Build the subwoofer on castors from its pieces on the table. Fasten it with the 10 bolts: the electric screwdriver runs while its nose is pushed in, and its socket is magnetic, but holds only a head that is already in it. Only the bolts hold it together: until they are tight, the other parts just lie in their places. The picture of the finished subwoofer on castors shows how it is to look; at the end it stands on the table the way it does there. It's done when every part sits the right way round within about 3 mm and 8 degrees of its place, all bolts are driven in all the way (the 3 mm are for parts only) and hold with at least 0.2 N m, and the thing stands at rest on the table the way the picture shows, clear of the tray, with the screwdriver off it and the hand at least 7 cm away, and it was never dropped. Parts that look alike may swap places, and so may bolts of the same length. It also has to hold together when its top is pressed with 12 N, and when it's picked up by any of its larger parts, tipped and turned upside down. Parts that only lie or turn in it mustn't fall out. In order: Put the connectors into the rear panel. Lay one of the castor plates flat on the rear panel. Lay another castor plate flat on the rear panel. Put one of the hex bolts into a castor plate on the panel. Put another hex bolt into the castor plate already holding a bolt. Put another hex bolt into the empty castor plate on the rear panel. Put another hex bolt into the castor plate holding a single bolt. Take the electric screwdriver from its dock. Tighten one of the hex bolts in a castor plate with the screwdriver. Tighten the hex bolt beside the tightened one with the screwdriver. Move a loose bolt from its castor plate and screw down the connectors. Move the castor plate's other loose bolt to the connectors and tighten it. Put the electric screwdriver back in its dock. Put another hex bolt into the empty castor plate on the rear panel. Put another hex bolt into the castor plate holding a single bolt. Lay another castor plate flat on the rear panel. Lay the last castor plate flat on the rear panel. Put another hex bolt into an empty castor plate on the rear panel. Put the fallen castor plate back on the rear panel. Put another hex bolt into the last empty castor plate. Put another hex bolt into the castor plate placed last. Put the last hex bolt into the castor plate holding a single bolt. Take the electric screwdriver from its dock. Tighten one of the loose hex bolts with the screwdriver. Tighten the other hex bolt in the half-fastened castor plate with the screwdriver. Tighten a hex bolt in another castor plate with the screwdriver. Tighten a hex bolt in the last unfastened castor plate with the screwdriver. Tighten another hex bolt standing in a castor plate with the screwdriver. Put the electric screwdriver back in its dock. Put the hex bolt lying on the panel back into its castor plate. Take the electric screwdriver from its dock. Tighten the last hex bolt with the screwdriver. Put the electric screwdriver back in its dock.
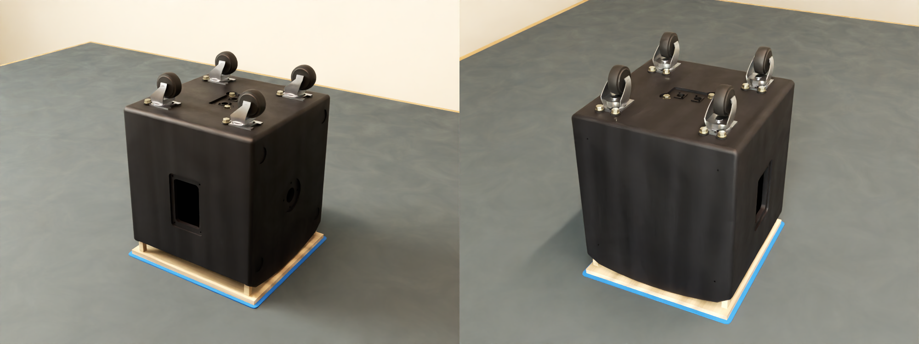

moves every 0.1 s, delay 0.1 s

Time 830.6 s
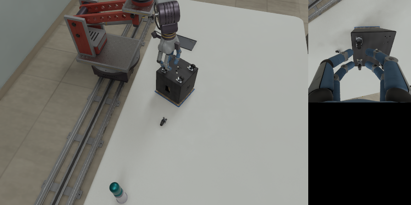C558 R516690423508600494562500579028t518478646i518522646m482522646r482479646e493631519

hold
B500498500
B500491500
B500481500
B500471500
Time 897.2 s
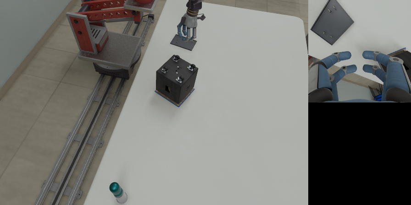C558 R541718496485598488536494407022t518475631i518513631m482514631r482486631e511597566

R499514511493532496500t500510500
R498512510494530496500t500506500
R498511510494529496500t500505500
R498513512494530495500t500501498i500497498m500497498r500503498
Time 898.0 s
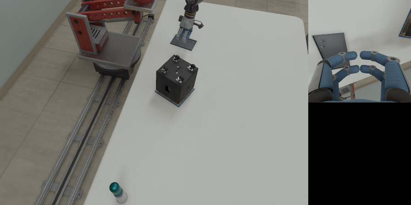C558 R539729506485598484449479416004t518488630i518508629m482508629r482492629e514597567

R495512513495529494500
R494512514495529494500
R494512515495530494500
R494512515496530494500
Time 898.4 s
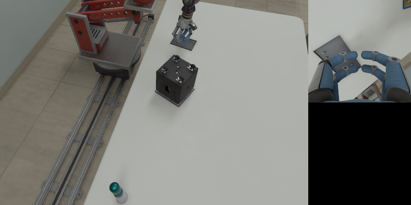C558 R537734511486598483418480447007t518489631i518511630m482512631r482489630e514597568

R495514513496529494500
R495516511497524495500
R497517509498517496500
R498516506499510498500
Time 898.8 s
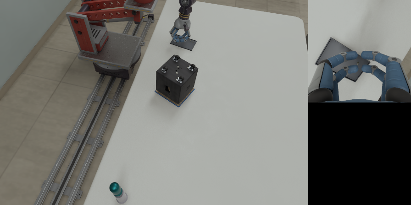C558 R535740517488598483402485485007t518489631i518511630m482512631r482489630e515598567

R499513503500505499500
R499510501
R499507500
hold
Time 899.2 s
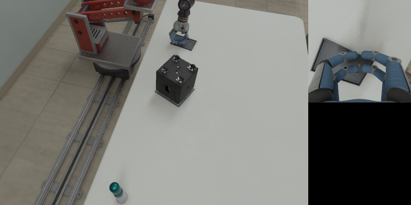C558 R534746518488598484401487494007t518489631i518511630m482512631r482489630e517600564

hold
hold
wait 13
R500502500
R500504500499500500500
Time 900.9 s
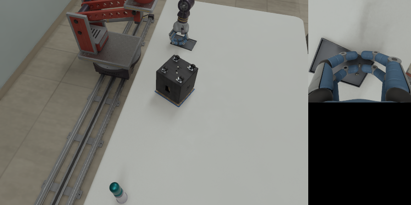C558 R534747518489598484401488494007t518489631i518511630m482512631r482489630e517601564

R500505500
R499505500
R499506500
R500505500
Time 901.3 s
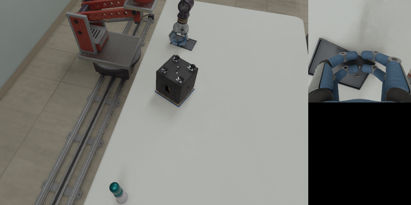C558 R534749518489598483401487494007t518489631i518511630m482512631r482489630e518602563

R500503500
R500502500
hold
hold
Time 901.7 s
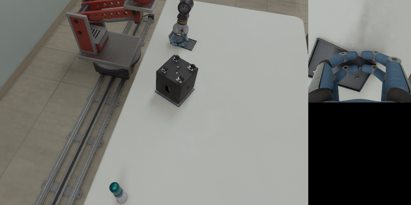C558 R534750518489598483401488494007t518489631i518511630m482512631r482489630e518603562

hold
Rr500499501
hold
hold
hold
Rr500498501
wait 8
Rr500498502
R501500500
R501500501499499500500
R501500501499498500500
Rr500497501
hold
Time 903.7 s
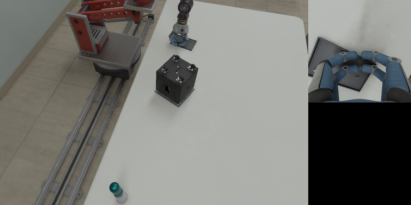C558 R534750518489598482401488493007t518489631i518511630m482512631r482489631e518603562

hold
Rr500498501
hold
hold
hold
Rr500499501
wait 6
Rr500500501
hold
hold
R500500499
R499500499501500500500
R499500499
Rt500502500i500498500m500498500r500502500
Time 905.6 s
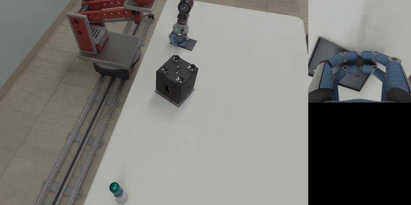C558 R534750518489598483401488493007t518489631i518511630m482512631r482488631e518603562

Rt500505500i500495500m500495500r500506500
Rr500506499
Rt500504500i500495500m500495500r500506499
Rt500500499i500499499m500498498r500502498
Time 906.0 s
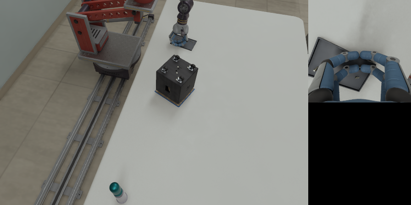C558 R534750518489598483401488493000t518493631i518508631m482509631r482492631e518603562

Ri500499499r500503498
hold
hold
Rm500497499
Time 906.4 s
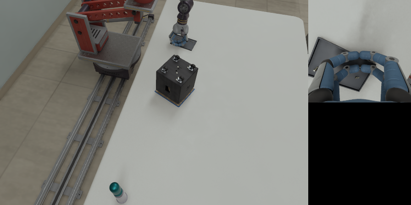C558 R534750518489598483401488493000t518492630i518507630m482510631r482492631e518603562

hold
hold
hold
hold
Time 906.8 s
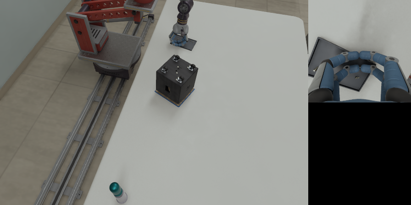C558 R534750518489598483401488493000t518492630i518507630m482510631r482492631e518603562

hold
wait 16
R500499500t500501499i500498498m500495497r500504497
R500496500t500502499i500497498r500505497
R501492499m500494497
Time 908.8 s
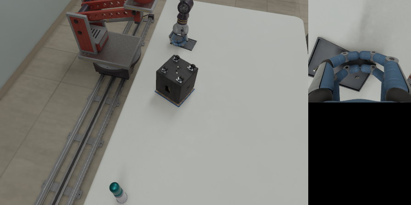C558 R534750518489598483401488493000t518492630i518507630m482510631r482492631e518603562

R501485497500498499500
R501477494500494499500
R499469489500489498500
R499464483499483497500
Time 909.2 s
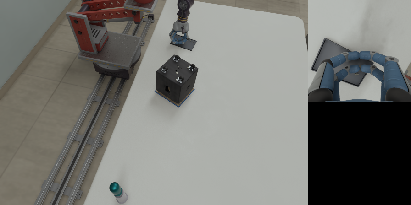C558 R534743517491598482401489489000t518493630i518506629m482509631r482492631e515599565

R499460478499478496500
R500459475499475496500
R499459472500473496500
R499462469500472496500
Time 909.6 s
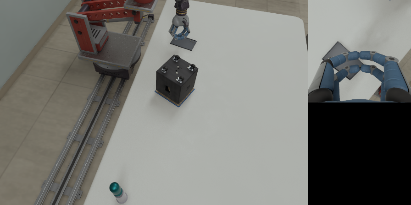C558 R535727509501598480408493461000t518493630i518506629m482509631r482492631e505592572

R499468465499472495500
R498475462499472495500
R495481460498473495500
R494485461497477494500
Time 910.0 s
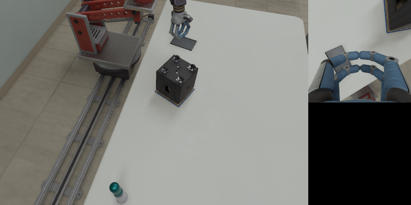C558 R534714494515597483430498429000t518493630i518506629m482509631r482492631e498590571

R493486465496483492500
R493488470494488490500
R493489475493494488500
R494490478492498487500
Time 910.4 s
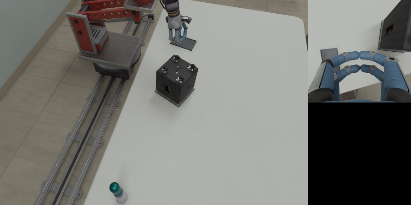C558 R532707480529594483451500413000t518493630i518506629m482509631r482492631e493593564

R494490479492500487500
R494491481492500487500
R495491481492500486500
R496492481492500486500
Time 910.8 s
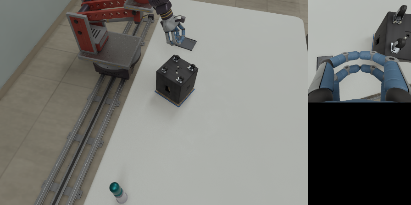C558 R531703471547585474452500412000t518493630i518506629m482509631r482492631e488594562

R495493482492500486500
R495495482492500486500
R494496482492500486500
R494497481492500487500
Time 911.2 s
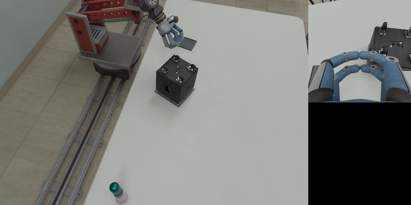C558 R529700463562571466452500412000t518493630i518506629m482509631r482492631e484596558

R493498481492500487500
R493500480492500486500
R493500480493500486500
R493500481493500487500
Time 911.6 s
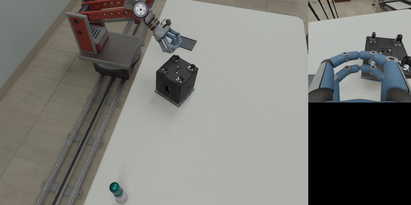C558 R527698455574553459452499412000t518493630i518506629m482509631r482492631e479602550

R493499483493500488500
R494500485494501489500
R497499488495501492500
R498500493497500496500
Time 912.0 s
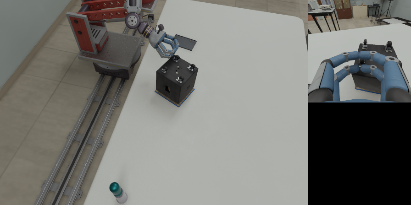C558 R525697447582536455452500412000t518493630i518506629m482509631r482492631e475609543

hold
R500500499500500499500
R501500500
hold
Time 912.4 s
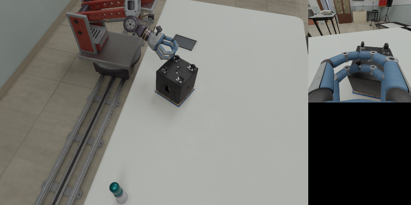C558 R524697445583531454452500412000t518493630i518506629m482509631r482492631e475611541

hold
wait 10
R500501500i500498499m500495497
R499503500t500501500i500499500m500496498r500504498
R499506500t501500500
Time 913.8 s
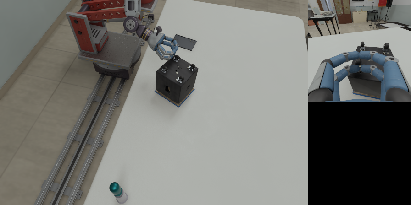C558 R524698445583531454452500412000t518493630i518506629m482509631r482492631e475611541

R499507500t501500500m500497498r500503498
R500506500t500500499i500499499
R500504500
R500503500t499500500
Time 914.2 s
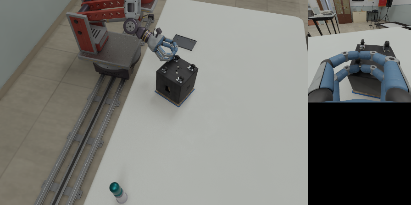C558 R524700445583531454452500412000t519492630i518506630m482509631r482492631e474613540

hold
Ri500500501
Ri500500501r500503499
Ri500500499
Ri500500499
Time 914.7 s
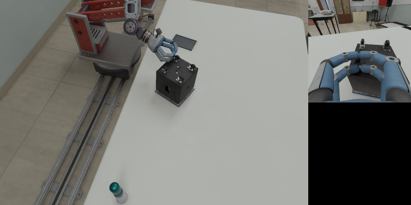C558 R524701445583531454452500412000t518492630i518507630m482509631r482492631e474613539

hold
Rm500497499
hold
hold
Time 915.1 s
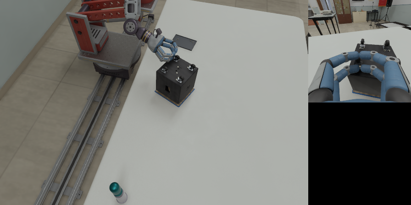C558 R524701445583531454452500412000t518492630i518507630m482509631r482492631e474613539

hold
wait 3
R500501500
R500502500
R500503500
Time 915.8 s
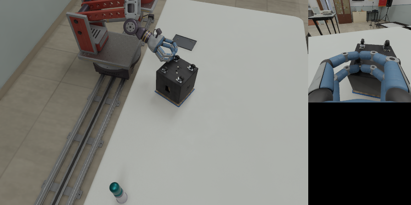C558 R524701445583531454452500412000t518492630i518507630m482509631r482492631e474613539

R501502500
R501502500
hold
Ri500499500
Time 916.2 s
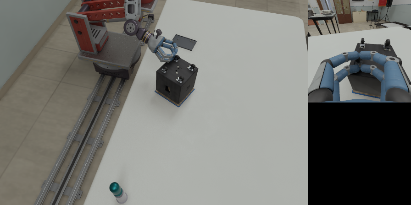C558 R524701445583531454452500412000t518492630i518507629m482509631r482492631e475614539

hold
hold
Rt500501500
hold
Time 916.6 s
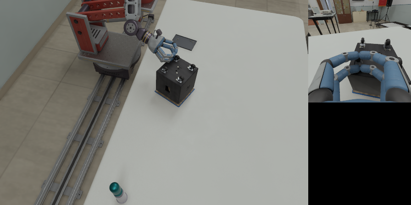C558 R524702445583531454452500412000t518492630i518506629m482508631r482493631e475614539

hold
R500501501
Rm500498499r500502499
hold
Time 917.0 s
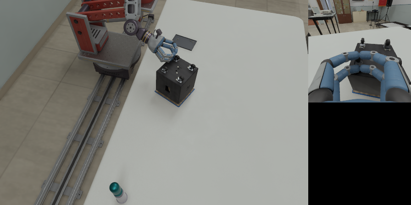C558 R524701445583531454452500412000t518493630i518507630m482508630r482493630e475614539

hold
hold
hold
hold
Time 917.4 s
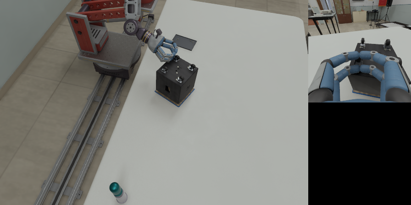C558 R524701445583531454452500412000t518493630i518507630m482508630r482494630e475613539

hold
hold
hold
hold
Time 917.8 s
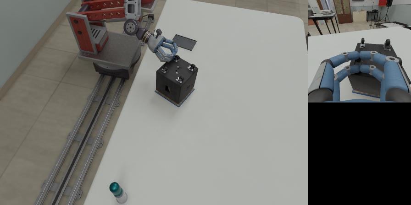C558 R524701445583531454452500412000t518493630i518507630m482508630r482494630e475613539

hold
hold
hold
hold
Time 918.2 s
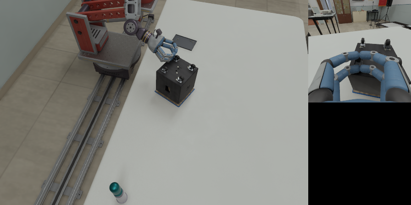C558 R524701445583531454452500412000t518493630i518507630m482508630r482494630e475613539

hold
hold
hold
R500502500
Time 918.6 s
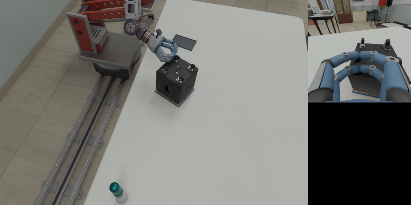C558 R524701445583531454452500412000t518493630i518507630m482508630r482494630e475613539

hold
hold
R501501499
hold
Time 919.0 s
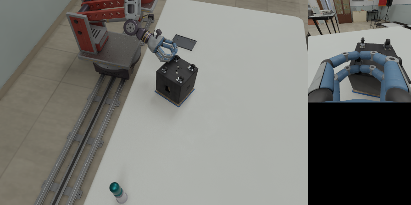C558 R524702445583531454452500412000t518493630i518507630m482507630r482494630e474614539

hold
hold
hold
hold
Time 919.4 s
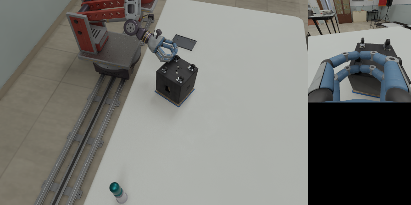C558 R524702445583531454452500412000t518493630i518507630m482507630r482494630e475614539

hold
hold
hold
hold
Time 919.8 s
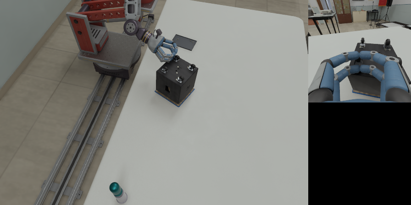C558 R524702445583531454452500412000t518493630i518507630m482508630r482494630e475614539

hold
hold
hold
hold
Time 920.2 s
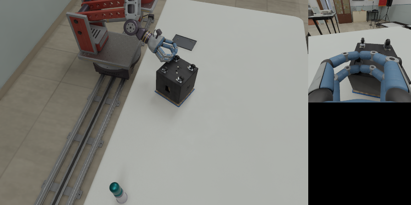C558 R524702445583531454452500412000t518493630i518507630m482508630r482494630e475614539

hold
Rt500500499i500499500m500499500r500499500
Rt500498500i500502501m500502501r500497501
Rt500497500i500504501m500503501r500496501
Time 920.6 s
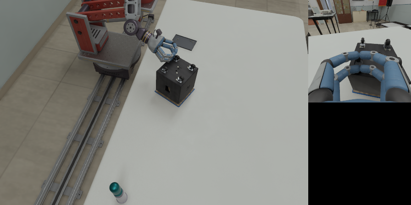C558 R524702445583531454452500412000t518492630i518507630m482508630r482494630e475614539

Rm500503501r500497501
hold
hold
Rr500499500
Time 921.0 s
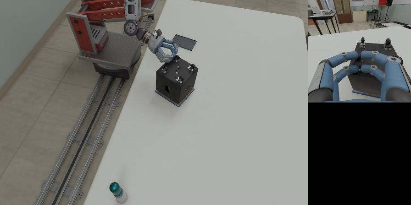C558 R524702445583531454452500412005t518490630i518511631m482510631r482490631e475614539

hold
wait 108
R500499500
R500496500
R500491501499499500500
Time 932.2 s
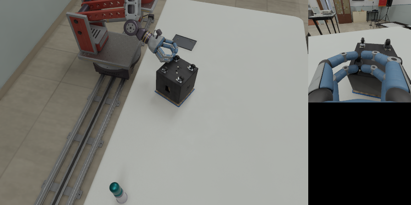C558 R524702445583531454452500412006t518489630i518511631m482510631r482489631e475614539

R501487501498496501500
R501485500496492503500t500499500m500501500
R501487501492486505500
R500490502489480506500
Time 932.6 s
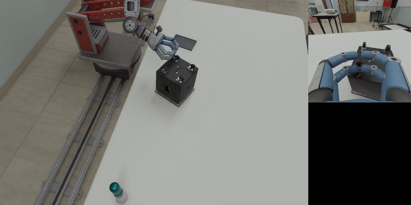C558 R525696446586532460459495409006t518489630i518511631m482511631r482489631e474612540

R500494502487475508500
R499497502486472509500
R498499502485471509500
R498500503485471509500
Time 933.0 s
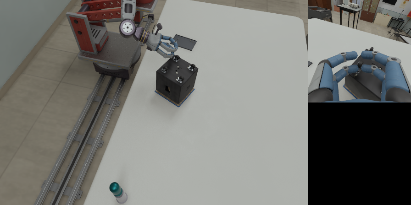C558 R525694447592537486496473404007t518488630i518511631m482511631r482489631e472618536

R499499503485472509500
R499499503485472509500
R499500503485471509500
R499500503485471509500
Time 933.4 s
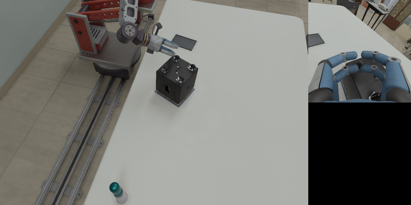C558 R523694450586549514538456419007t518488630i518511631m482511631r482489631e473627529

R499499503485472509500
R498498502485472510500
R499499502485471510500
R499500501485471509500
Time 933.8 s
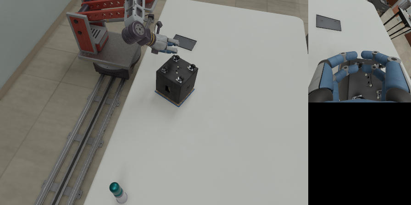C558 R522694451568565533572449453007t518488630i518511631m482511631r482489631e478637524

R498500501485472509500
R497499501485472509500
R497499501485472510500
R497500500485472510500
